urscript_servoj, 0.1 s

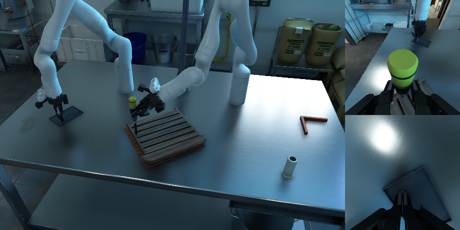R joints -30 39 5 111 -6 30 -20, 414 -559 28, 0 0 -100, -86 -51 0, 2. L joints 23 39 -7 107 -92 37 -44, 482 -125 176, 11 -80 -59, -99 -13 -1, 31. Camera 1415 218 914, -78 -15 -61, -19 98 0
servoj([-0.5193, 0.6891, 0.0833, 1.9393, -0.1090, 0.5207, -0.3527]) # right
rq_move(250) # right
servoj([0.4003, 0.6774, -0.1295, 1.8611, -1.6135, 0.6447, -0.7681]) # left
rq_move(161) # left

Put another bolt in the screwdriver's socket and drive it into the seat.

servoj([-0.5181, 0.6726, 0.0862, 1.9356, -0.1071, 0.5401, -0.3535]) # right
rq_move(255) # right
servoj([0.4021, 0.6763, -0.1317, 1.8644, -1.6208, 0.6444, -0.7620]) # left
rq_move(254) # left
